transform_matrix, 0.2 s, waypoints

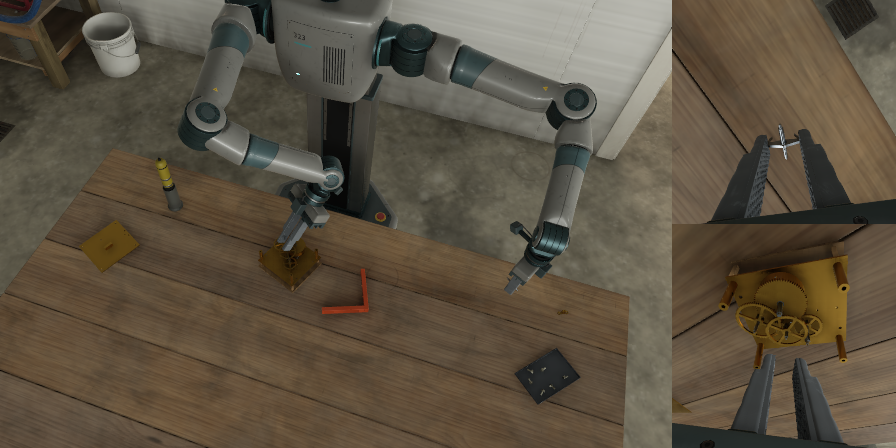R 533 43 123, 44 -34 -83, 65 76 2, 20. L 426 684 85, -3 -6 -100, -90 43 0, 33. Base. Camera 1310 424 1468, -54 -16 -82, -32 95 2
right matrix: -0.626 0.646 0.437 0.533 0.547 0.763 -0.344 0.043 -0.556 0.024 -0.831 0.123; gripper: 0.020
left matrix: -0.430 -0.902 -0.033 0.426 -0.900 0.431 -0.064 0.684 0.072 0.002 -0.997 0.085; gripper: 0.033
base: 0.000 0.000 0.000

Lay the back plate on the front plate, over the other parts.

right matrix: -0.684 0.622 0.381 0.546 0.546 0.783 -0.298 -0.026 -0.484 0.004 -0.875 0.123; gripper: 0.050
left matrix: -0.430 -0.902 -0.029 0.426 -0.900 0.431 -0.060 0.684 0.067 0.000 -0.998 0.085; gripper: 0.023
base: 0.000 0.000 -0.001
